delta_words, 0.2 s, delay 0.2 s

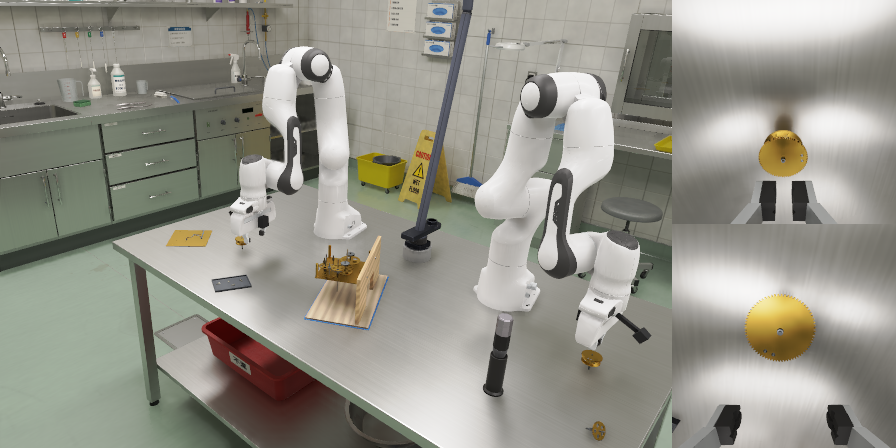R -263 791 1760, 1 100 0, 54 0 84, 66. L 666 774 1136, -1 100 0, -72 0 -70, 12. Camera 858, 1 39 92, 100 -3 0

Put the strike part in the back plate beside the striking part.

R right 0 tipaway 0 L right 1 down 12 away 1 cw 16
